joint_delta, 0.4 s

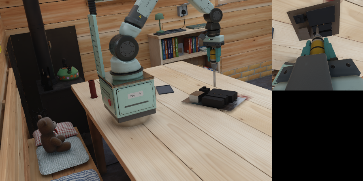R joints 2 31 -4 105 3 44 -34, 469 -72 240, 0 0 -100, 44 -90 0, 36. Camera -417 -1296 622, 32 89 -33, 92 -37 -11

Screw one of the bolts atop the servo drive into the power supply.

R498524500505498474503464
